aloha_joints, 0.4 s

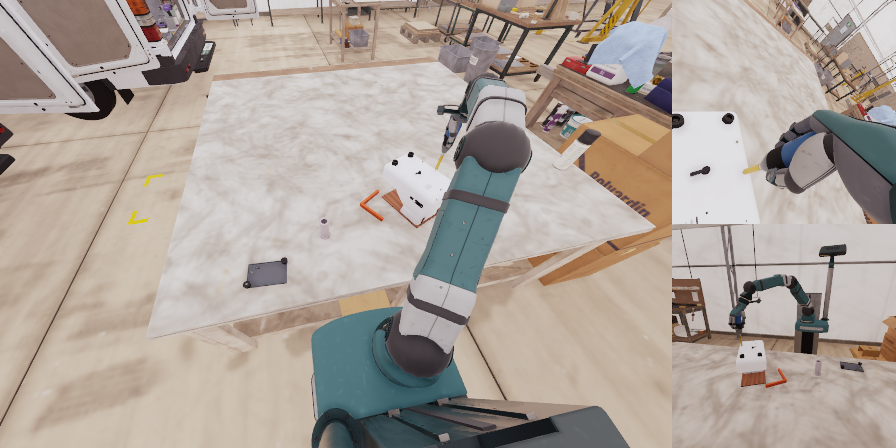R joints 32 39 63 44 -5, 656 -362 325, -8 -1 -100, 88 -47 -7, 28, tips 15 25 124, 24 68 125, 6 68 125. Torso joints 617. Base. Camera 13 160 800, 59 -10 -80, -17 -99 0
[0.564, 0.684, 1.101, 0.776, -0.090, 0.29, 0.015, 0.025, 0.124, 0.024, 0.068, 0.125, 0.006, 0.068, 0.125, 0.617, 0.000, 0.000, 0.000]

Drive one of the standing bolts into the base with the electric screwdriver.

[0.563, 0.686, 1.125, 0.750, -0.090, 0.13, 0.018, 0.055, 0.113, 0.021, 0.053, 0.121, 0.006, 0.055, 0.120, 0.617, 0.000, 0.000, 0.000]
